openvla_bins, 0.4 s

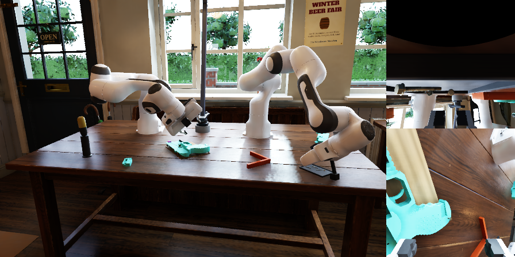R -8 -10 1349, 59 61 53, 74 -67 -7, 74. L 505 142 1142, -34 49 80, -88 14 -46, 11. Camera 474, -2 -97 -25

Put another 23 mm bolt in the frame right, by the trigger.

128 128 128 128 128 128 236 128 138 131 128 126 126 35
